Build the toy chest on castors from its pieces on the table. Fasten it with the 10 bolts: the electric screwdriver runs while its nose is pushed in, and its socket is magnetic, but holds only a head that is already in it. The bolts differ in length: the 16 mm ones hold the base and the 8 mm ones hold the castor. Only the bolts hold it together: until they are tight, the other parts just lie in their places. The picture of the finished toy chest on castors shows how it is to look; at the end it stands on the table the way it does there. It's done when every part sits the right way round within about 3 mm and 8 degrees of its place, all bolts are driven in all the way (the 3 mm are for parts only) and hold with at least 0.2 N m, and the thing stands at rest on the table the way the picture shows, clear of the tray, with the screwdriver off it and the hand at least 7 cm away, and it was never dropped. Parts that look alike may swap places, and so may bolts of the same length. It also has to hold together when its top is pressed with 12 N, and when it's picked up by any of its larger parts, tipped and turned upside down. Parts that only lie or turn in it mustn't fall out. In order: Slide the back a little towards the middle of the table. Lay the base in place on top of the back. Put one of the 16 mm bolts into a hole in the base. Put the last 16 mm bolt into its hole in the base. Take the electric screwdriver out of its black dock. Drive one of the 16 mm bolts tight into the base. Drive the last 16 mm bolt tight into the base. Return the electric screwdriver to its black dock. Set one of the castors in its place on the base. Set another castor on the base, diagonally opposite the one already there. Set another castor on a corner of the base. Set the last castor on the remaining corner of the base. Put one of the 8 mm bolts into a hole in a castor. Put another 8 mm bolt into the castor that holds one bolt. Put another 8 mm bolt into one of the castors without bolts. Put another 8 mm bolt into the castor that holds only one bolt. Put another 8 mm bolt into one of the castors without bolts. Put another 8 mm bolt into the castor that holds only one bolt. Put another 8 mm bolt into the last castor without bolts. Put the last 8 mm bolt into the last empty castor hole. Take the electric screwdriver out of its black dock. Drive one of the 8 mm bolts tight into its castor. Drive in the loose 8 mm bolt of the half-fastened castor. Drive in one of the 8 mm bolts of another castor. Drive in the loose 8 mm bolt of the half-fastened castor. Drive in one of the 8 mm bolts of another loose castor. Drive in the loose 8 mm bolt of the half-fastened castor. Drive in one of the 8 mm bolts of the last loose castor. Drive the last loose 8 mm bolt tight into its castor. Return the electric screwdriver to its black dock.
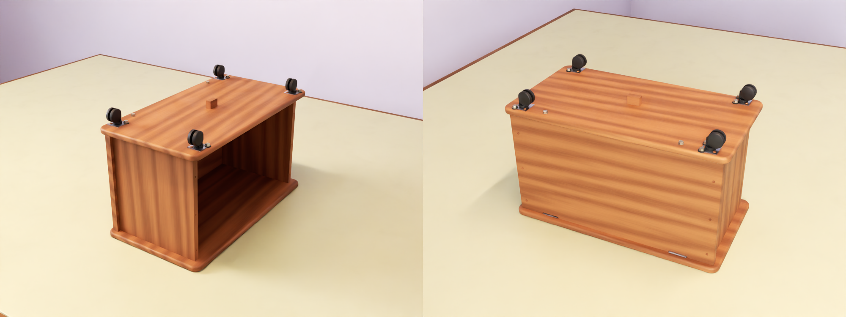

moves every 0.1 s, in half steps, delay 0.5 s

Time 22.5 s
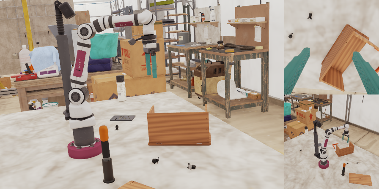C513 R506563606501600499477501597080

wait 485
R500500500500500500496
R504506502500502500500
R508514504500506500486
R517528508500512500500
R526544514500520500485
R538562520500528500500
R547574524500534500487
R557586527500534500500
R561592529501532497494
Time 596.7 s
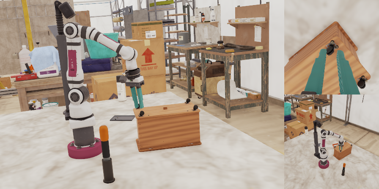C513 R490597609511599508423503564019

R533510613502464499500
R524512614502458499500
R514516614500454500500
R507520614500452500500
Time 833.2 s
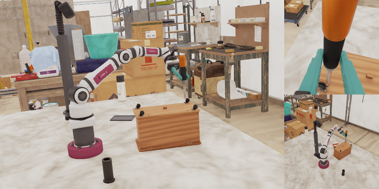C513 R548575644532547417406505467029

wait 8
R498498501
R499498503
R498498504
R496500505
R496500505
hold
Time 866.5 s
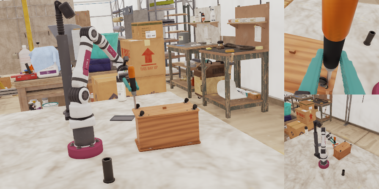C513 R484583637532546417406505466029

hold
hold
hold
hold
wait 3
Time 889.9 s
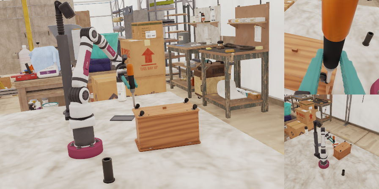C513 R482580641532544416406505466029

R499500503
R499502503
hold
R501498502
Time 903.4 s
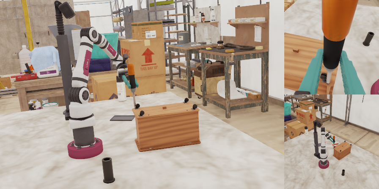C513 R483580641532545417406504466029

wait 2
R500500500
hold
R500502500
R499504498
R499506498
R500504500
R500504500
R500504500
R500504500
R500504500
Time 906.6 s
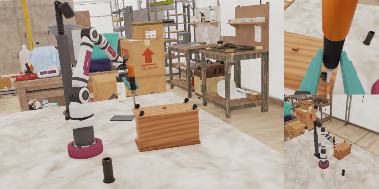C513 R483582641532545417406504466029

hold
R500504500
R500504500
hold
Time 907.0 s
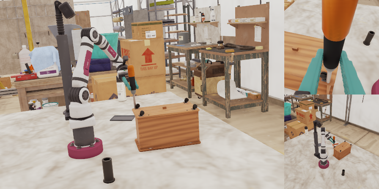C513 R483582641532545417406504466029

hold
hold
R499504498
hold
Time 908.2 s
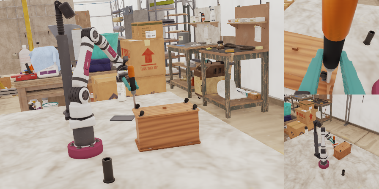C513 R483583641532545417406504466029

hold
hold
hold
hold
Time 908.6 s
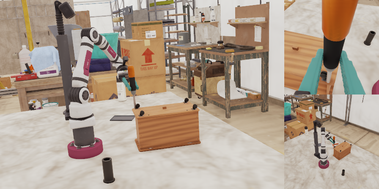C513 R483583641533545417406504465029

hold
hold
hold
hold
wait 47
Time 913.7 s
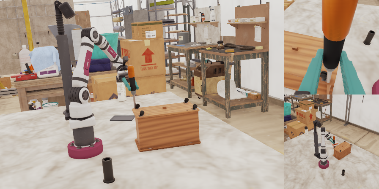C513 R483583641532545417406504466029

R500502500
R500500500
R500492500
R500482500
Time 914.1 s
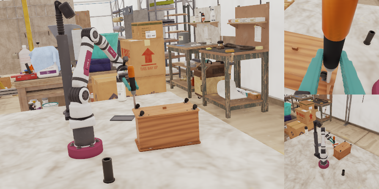C513 R483583641532545417406504466029

R500482500
hold
hold
hold
hold
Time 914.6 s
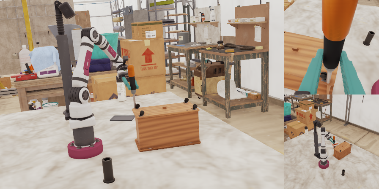C513 R483582641532545417406504466029

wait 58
R500494500
R500488500
R499480498
R497474495500502500500
R493470483500506500500
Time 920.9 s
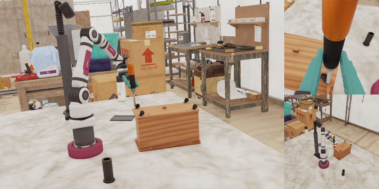C513 R483580641532545417406504466029

R492468467500512500500
R486468447498518501500
R481470429497524499500
R474474411497530499500
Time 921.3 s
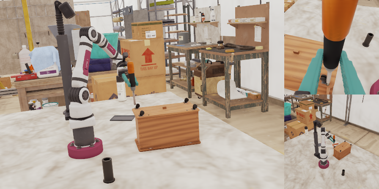C513 R483578641532545417406504466029

R468480399498534501500
R462486393498536501500
R461490391497536499500
R463494392497536499500
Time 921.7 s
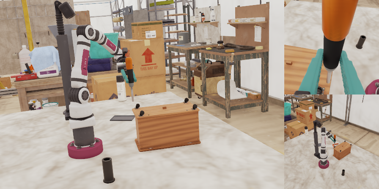C513 R481571632524546414403504475029

R465500394498536501500
R466508395498536501500
R468514396497536499500
R472518401497534499500
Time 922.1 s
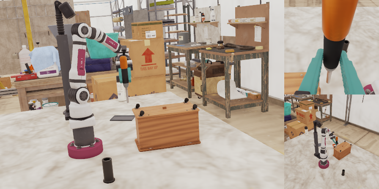C513 R475567614506546412400504496029

R472522405498532501500
R472528405498532501500
R471532404497532499500
R470540405497532499500
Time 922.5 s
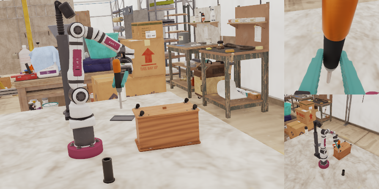C513 R467568589479547414403503525029

R469546408498530501500
R474552414498528501500
R478554421497526499500
R481560433497522499500
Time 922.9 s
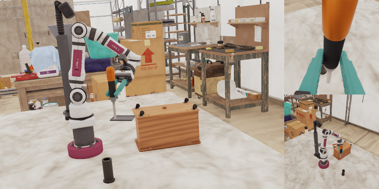C513 R460574568458546422412503548029

R486566447500518500500
R492570462500512500500
R497572473500508500500
R500576486
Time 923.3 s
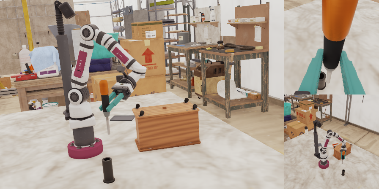C513 R454582552443546432424502565029

R501578494
R501576502
R502568503
R501558502
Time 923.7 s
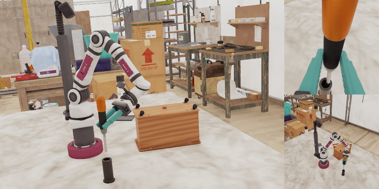C513 R451598540434545440434502575029

R500548500
R498534501
R498520501
R500510500
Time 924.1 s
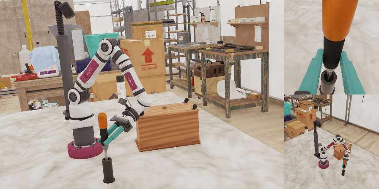C513 R451613538433545441435502576029

R502506499500500500519
R500504500
R500500500
hold
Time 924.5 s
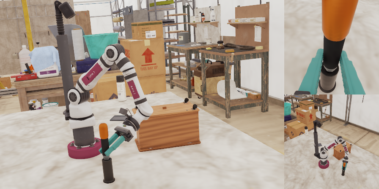C513 R451623539433545441435502576029

hold
hold
hold
hold
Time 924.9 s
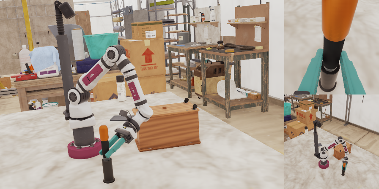C513 R451624538433545441435502576037

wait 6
R501500502
R505496504
R511492509
R522486519
R531482525
R542476527
R551474521
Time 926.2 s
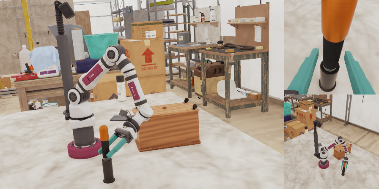C513 R451624539433545441435502576048

R558476507
R559480494
R553486481
R545492474
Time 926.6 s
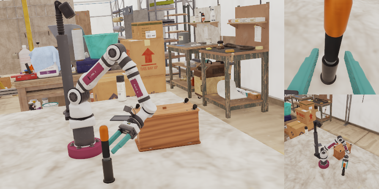C513 R456621543433545441435502576048

R533498473
R522500478
R511502488
hold
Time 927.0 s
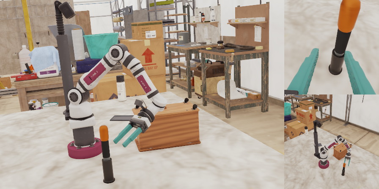C513 R468616544433545441435502576048

hold
hold
hold
hold
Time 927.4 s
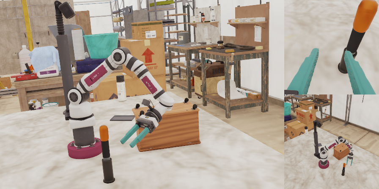C513 R474615539433545441435502576048

hold
hold
hold
hold
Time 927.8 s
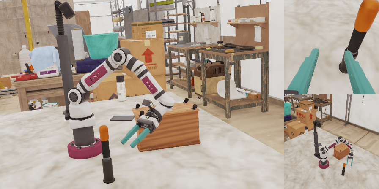C513 R474615539433545441435502576048

hold
hold
hold
hold
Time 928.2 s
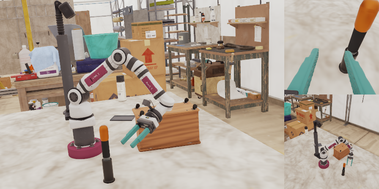C513 R474615539433545441435502576048

done
